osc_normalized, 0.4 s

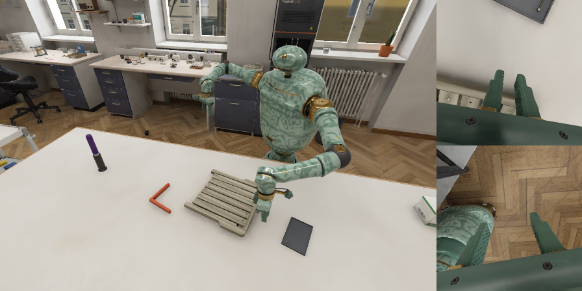R 412 -390 151, 0 0 -100, 17 -98 0, 58. L 553 447 77, -3 12 -99, 77 63 5, 17. Base. Camera 977 822 823, -39 -71 -58, -88 47 0

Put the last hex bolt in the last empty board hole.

[0.000, 0.000, 0.000, 0.000, 0.000, 0.000, -0.05, -0.134, 0.335, -0.031, 0.572, 0.436, -0.112, 0.69, 0.000, 0.000, 0.000]
